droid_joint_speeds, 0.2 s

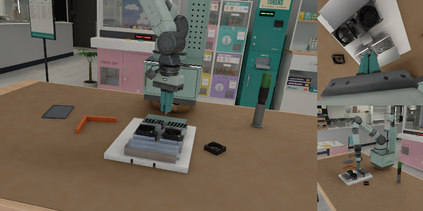R joints 28 48 45 127 -67 35 -89, 370 29 124, 0 0 -100, -38 -93 0, 6. Camera 1210 152 428, -93 -17 -33, -20 98 7

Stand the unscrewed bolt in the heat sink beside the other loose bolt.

[-0.01, -0.18, -0.30, 0.09, 0.19, -0.24, 1.07, 1.00]
